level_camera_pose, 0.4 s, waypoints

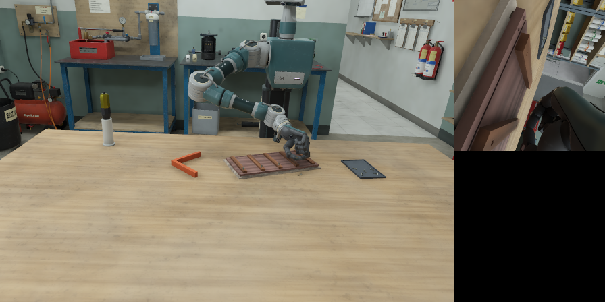R 269 486 1114, -19 46 -87, 98 0 -22, 0, tips 18 39 106, 19 52 108, 7 43 72, -10 41 63, -21 39 58. Base. Camera 527, 2 38 92, 100 -4 0
R567622528481546413598500478000t500500500i500500500m500500500r500500500l500500500 B500500500

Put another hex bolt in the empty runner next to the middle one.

R567623529480547414597501477000t500501499i500499499m500500499r500500499l500500499
